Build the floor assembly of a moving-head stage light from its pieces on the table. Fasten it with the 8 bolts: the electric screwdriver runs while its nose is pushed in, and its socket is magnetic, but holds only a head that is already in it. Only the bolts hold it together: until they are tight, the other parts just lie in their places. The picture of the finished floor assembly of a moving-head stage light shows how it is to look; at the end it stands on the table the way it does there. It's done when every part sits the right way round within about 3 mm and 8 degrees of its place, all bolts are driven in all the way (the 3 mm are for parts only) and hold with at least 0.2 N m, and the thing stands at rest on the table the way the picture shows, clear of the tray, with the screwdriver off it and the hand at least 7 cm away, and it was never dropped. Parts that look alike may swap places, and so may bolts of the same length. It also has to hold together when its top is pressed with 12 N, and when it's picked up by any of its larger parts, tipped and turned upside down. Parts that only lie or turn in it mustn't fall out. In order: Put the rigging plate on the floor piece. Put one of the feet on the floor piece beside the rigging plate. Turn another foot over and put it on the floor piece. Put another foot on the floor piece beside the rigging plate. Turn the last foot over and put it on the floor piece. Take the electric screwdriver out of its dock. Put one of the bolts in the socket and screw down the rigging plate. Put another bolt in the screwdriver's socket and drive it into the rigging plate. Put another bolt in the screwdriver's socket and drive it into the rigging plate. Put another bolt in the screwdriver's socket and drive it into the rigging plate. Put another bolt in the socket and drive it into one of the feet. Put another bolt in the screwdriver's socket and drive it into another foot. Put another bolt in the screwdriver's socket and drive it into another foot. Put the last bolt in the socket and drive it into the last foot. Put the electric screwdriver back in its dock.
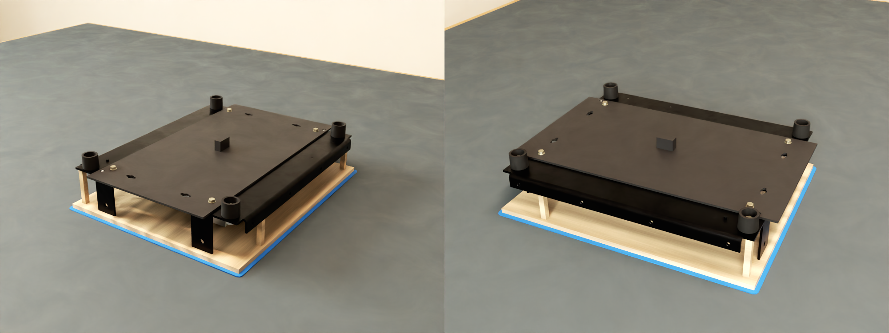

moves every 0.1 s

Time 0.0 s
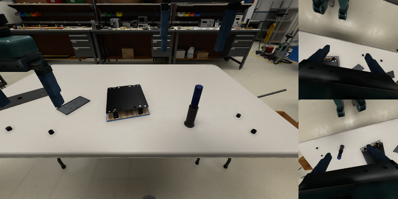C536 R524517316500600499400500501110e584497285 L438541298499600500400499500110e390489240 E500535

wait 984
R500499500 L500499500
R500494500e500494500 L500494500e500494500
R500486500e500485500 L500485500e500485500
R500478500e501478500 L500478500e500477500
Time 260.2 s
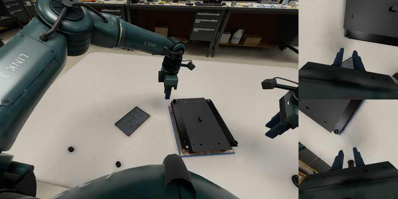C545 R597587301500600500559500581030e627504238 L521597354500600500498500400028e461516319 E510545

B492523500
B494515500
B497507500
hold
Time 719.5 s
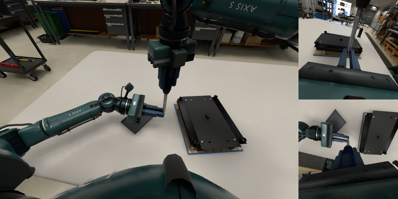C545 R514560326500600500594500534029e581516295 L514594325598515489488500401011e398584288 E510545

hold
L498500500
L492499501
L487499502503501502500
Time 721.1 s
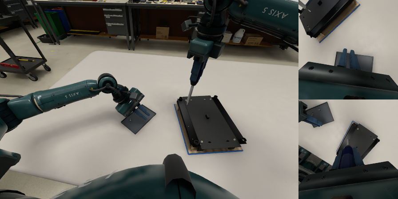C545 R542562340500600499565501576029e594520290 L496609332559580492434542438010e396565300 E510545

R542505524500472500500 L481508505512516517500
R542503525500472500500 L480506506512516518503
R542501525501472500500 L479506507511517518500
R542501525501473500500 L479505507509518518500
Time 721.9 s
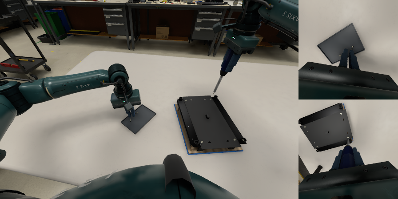C545 R577565360500600499498501600029e596524289 L478613338508600499401508492007e403557309 E510545

R518507509501492500500 L490504502502510510500
R507507505500496500500 L495504501501506506500
R501504502 L498502501
L500500500500500501500
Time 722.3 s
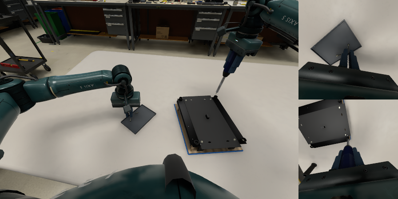C545 R581568362500600499492501600029e596526289 L475615338500600500400500499007e405556310 E510545

hold
L500500500
hold
hold
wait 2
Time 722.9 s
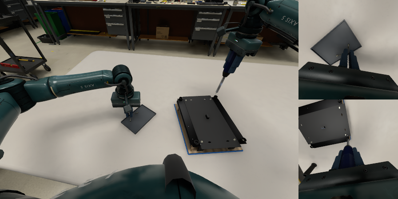C545 R581568362500600499492501600029e596526290 L475615338500600500400500499007e406556311 E510545

hold
hold
hold
hold
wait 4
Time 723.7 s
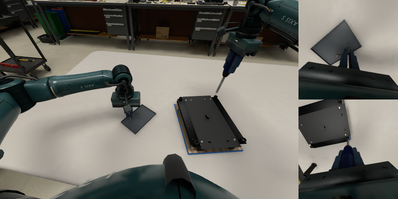C545 R581568362500600499492501600029e596526290 L475615338500600500400500499007e406556311 E510545

hold
hold
hold
hold
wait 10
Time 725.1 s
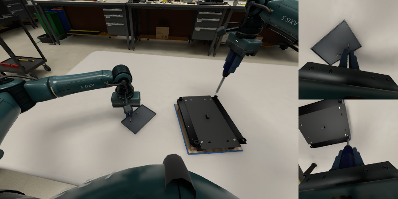C545 R581568362500600499492501600029e596526290 L475615338500600500400500499007e406556311 E510545

hold
hold
hold
hold
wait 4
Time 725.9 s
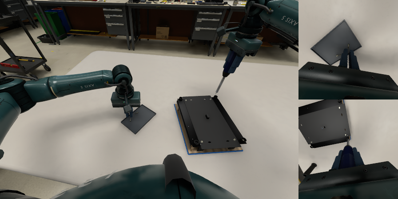C545 R581568362500600499492501600029e596526290 L475615338500600500400500499007e406556311 E510545

hold
hold
hold
hold
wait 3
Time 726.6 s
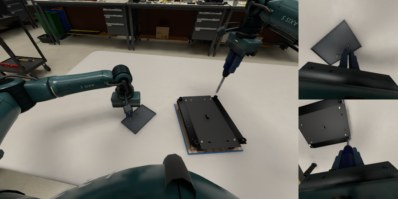C545 R581568362500600499492501600029e596526290 L475615338500600500400500499007e406556311 E510545

hold
hold
hold
hold
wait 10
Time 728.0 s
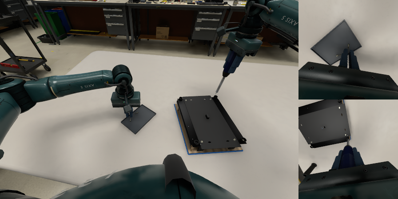C545 R581568362500600499492501600029e596526290 L475615338500600500400500499007e406556311 E510545

hold
hold
hold
hold
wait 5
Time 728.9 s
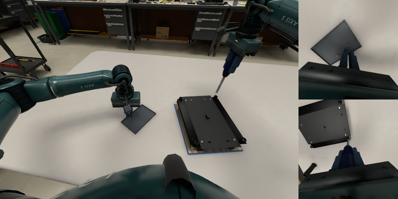C545 R581568362500600499492501600029e596526290 L475615338500600500400500499007e406556311 E510545

hold
hold
hold
hold
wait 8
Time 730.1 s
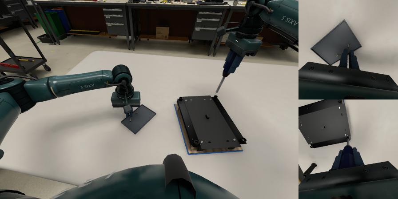C545 R581568362500600499492501600029e596526290 L475615338500600500400500499007e406556311 E510545

hold
hold
hold
hold
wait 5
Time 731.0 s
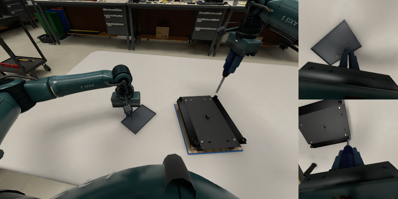C545 R581568362500600499492501600029e596526290 L475615338500600500400500499007e406556311 E510545

hold
hold
R501499499
R503500498
R503501498
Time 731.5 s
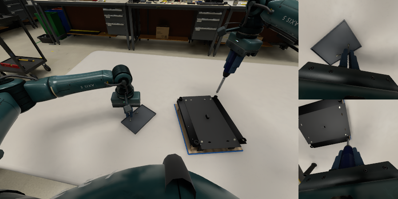C545 R581568362500600499492501600029e596526289 L476615338500600500400500499007e406556311 E510545

R502504499
R501506499
R501507499
R501506500
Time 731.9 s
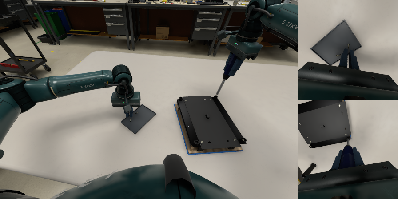C545 R582571361500600499492501600029e598527289 L476615338500600500400500499007e406556310 E510545

R500505500
R500504500
R500503500
hold
